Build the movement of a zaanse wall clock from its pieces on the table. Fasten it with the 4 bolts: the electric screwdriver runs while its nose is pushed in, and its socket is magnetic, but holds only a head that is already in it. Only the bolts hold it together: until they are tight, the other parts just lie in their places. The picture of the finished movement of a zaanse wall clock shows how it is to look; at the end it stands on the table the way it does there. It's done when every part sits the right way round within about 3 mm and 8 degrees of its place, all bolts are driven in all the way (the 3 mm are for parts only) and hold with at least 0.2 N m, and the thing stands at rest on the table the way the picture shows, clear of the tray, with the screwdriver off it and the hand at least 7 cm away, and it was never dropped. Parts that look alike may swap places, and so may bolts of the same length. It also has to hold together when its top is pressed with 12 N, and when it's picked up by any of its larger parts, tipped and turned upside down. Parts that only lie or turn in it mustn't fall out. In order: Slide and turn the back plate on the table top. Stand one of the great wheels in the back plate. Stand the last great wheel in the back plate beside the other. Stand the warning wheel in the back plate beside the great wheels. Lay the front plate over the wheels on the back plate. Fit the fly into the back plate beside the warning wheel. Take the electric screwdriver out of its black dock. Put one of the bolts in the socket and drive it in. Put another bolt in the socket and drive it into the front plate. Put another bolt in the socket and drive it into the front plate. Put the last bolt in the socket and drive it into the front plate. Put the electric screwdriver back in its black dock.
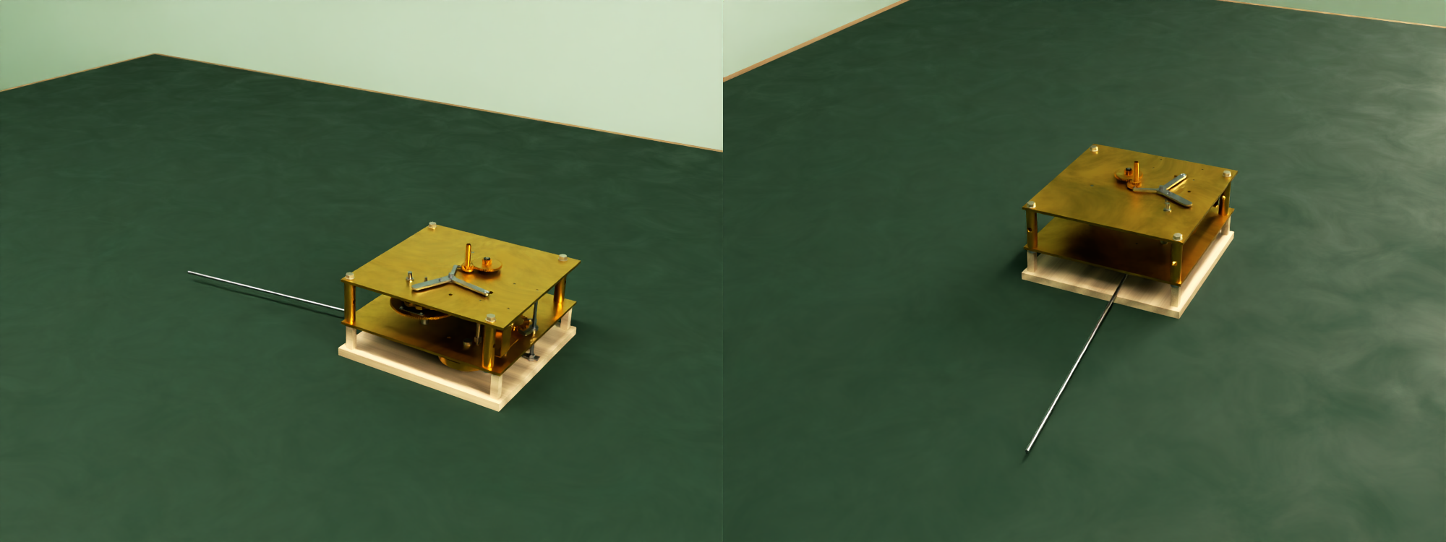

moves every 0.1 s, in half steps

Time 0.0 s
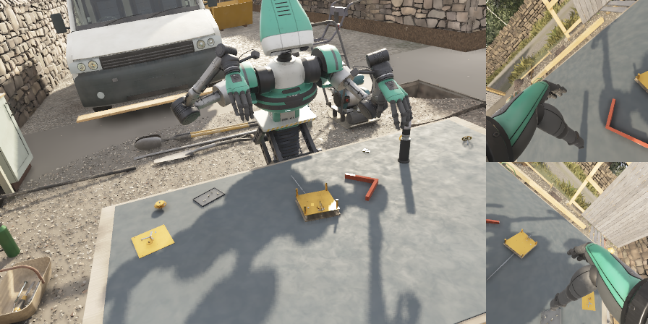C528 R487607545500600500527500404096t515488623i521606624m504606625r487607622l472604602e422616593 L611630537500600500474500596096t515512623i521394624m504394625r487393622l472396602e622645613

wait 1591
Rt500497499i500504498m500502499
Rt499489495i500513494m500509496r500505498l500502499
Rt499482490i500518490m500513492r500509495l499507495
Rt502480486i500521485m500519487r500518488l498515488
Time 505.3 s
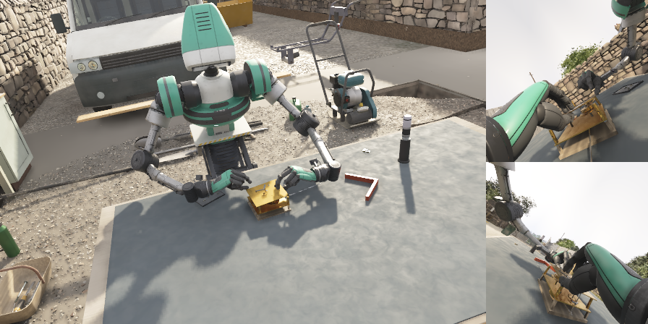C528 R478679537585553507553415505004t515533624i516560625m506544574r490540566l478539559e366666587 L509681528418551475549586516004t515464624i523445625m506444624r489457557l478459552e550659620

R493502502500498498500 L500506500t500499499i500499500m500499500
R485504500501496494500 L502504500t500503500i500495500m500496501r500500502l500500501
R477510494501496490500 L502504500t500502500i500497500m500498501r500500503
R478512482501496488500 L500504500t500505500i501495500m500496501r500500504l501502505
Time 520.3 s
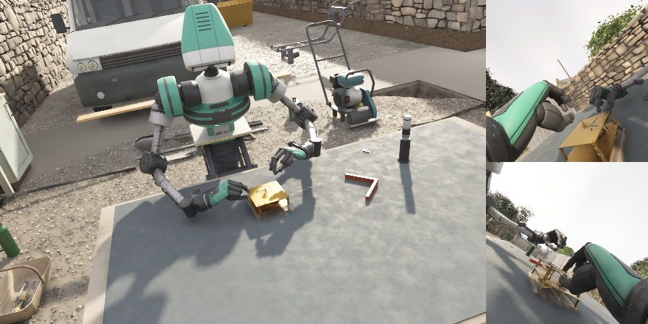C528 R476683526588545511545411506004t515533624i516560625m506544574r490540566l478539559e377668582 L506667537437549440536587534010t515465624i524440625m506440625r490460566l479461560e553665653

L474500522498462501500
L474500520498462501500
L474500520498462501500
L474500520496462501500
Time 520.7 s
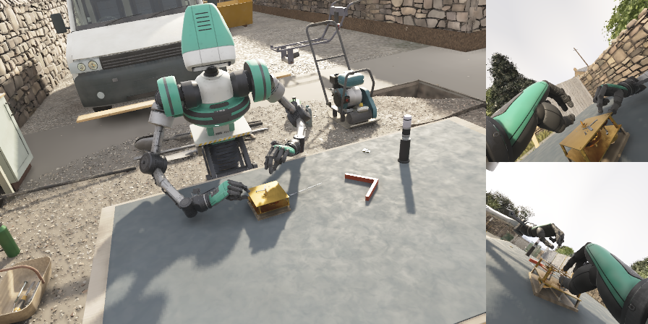C528 R476683526588545511545411506004t515533624i516560625m506544574r490540566l478539559e377668582 L502667541455548425525588541012t515467624i524440625m506440625r490460566l479461560e547668666

L474502520496462501500
L474504520498462501500
L474512520498464501500
L475522518498466501500
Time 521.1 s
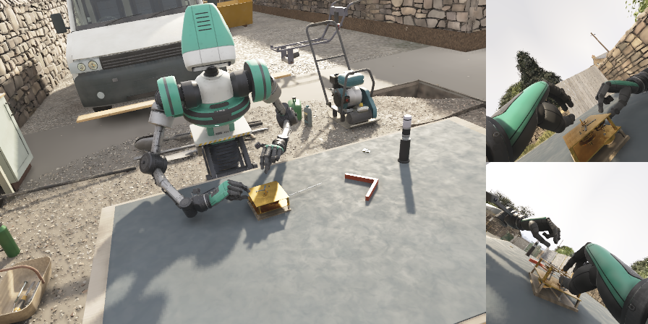C528 R476683526588545511545411506004t515533624i516560625m506544574r490540566l478539559e377668582 L498669544475546415513589545012t515467624i524440625m506440625r490460566l479461560e533673676

L476534514498470501500
L477544511500474500500e342514530
L483550504500480500500
L487548495500486500500e389498497
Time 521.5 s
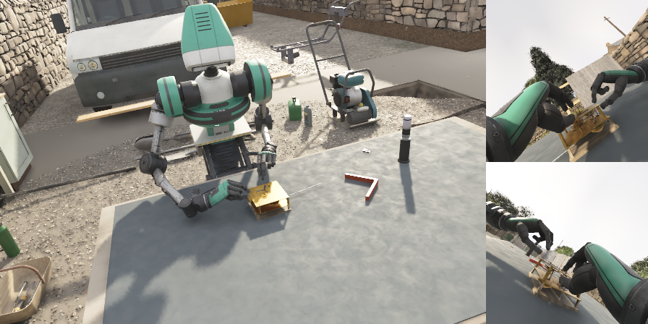C528 R476683526588545511545411506004t515533624i516560625m506544574r490540566l478539559e376668582 L494678546490546412505589545012t515467624i524440625m506440625r490460566l479461560e501676682

L491540487e436498486
L492524483500496500500e475504483
L496512484
L497506489e507506489
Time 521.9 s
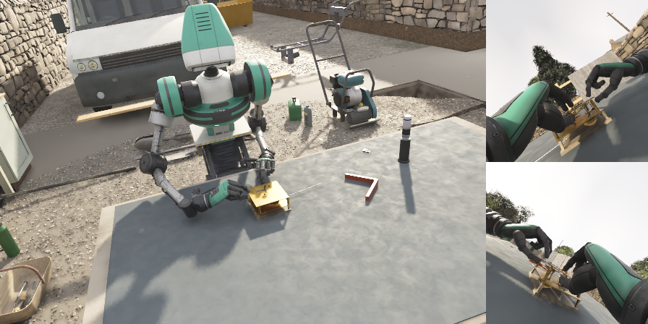C528 R476683526588545511545411506004t515533624i516560625m506544574r490540566l478539559e377668582 L493683543493546411503589546012t515467624i524440625m506440625r490460566l479461560e492677679

L498502493
L499500498
hold
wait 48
L500500498
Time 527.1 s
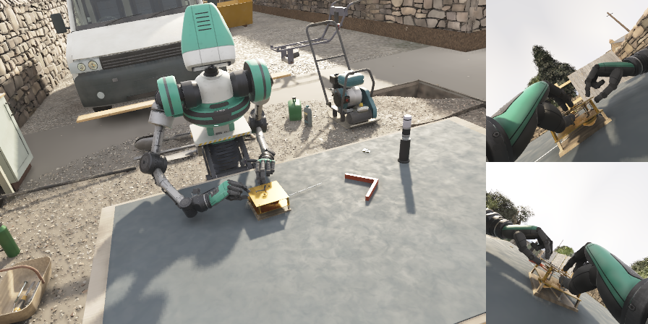C528 R476683526588545511545411506004t515533624i516560625m506544574r490540566l478539559e377668582 L493683542493546411504589546012t515467624i524440625m506440625r490460566l479461560e493677679

L499500496
L498500493
L496498491
L499498489
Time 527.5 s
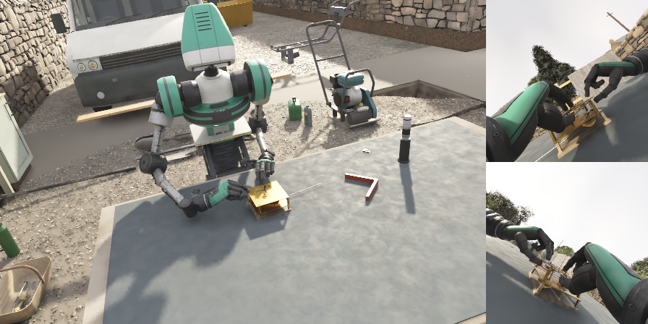C528 R476683526588545511545411506004t515533624i516560625m506544574r490540566l478539559e377668582 L492683541493546411503589546012t515467624i524440625m506440625r490460566l479461560e493678677

L499498489
L499500489
L499500489
L499500489
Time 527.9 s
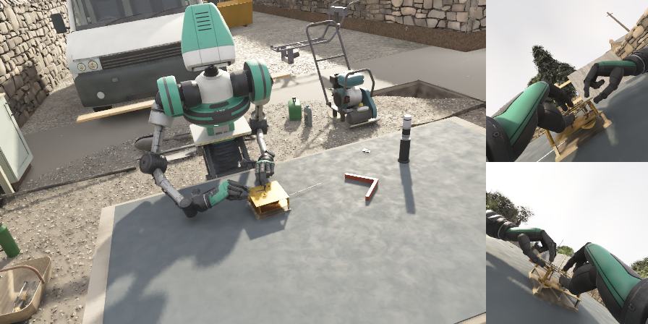C528 R476683526588545511545411506004t515533624i516560625m506544574r490540566l478539559e377668582 L492683538493546411504589546012t515467624i524440625m506440625r490460566l479461560e494678675

L500498494498500500500
hold
L500500500
hold
hold
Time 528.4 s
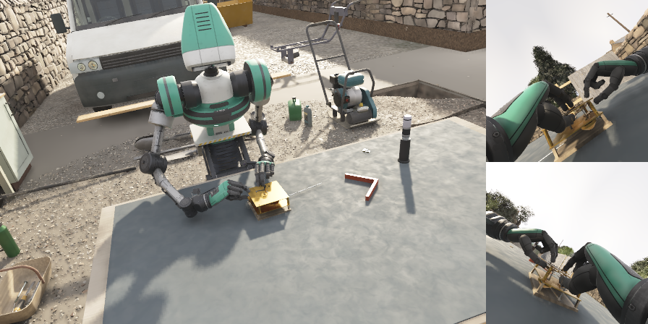C528 R476683526588545511545411506004t515533624i516560625m506544574r490540566l478539559e377668582 L492683537493545411504589545012t515467624i524440625m506440625r490460566l479461560e493679674

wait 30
L501500502
L500500506
L501500513e507498512
L501498521
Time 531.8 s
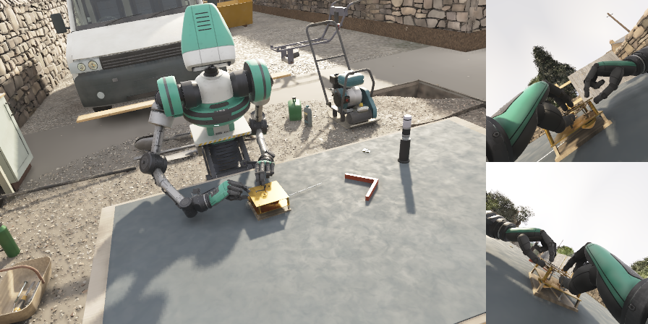C528 R476683526588545511545411506004t515533624i516560625m506544574r490540566l478539559e377668582 L492683539493545411504589545012t515467624i524440625m506440625r490460566l479461560e493678675

L498498522
L496500516e500494515
L492500506
hold
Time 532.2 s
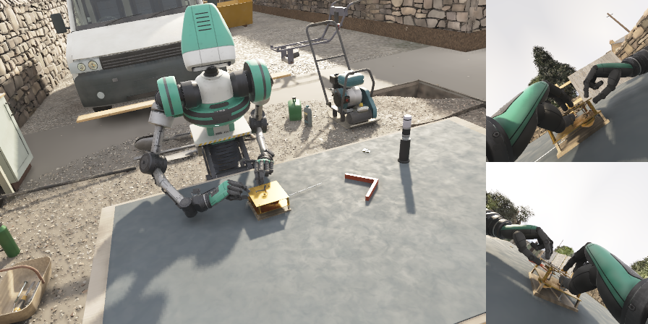C528 R476683526588545511545411506004t515533624i516560625m506544574r490540566l478539559e376668582 L491683542493545411504589545012t515467624i524440625m506440625r490460566l479461560e494677678

hold
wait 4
L500500498
L500500494
L499500489
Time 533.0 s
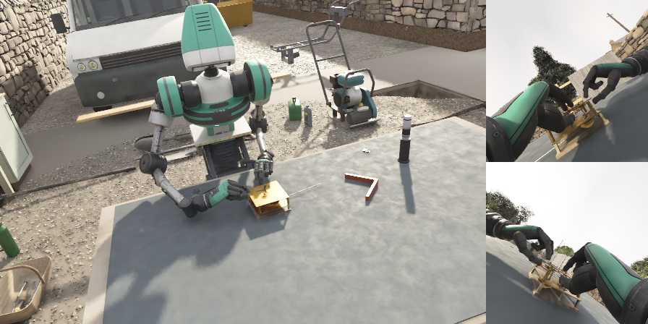C528 R476683526588545511545411506004t515533624i516560625m506544574r490540566l478539559e376668582 L491683541493545411504589545012t515467624i524440625m506440625r490460566l479461560e494678678

L498498483
L499498481
L499498481
L498500485
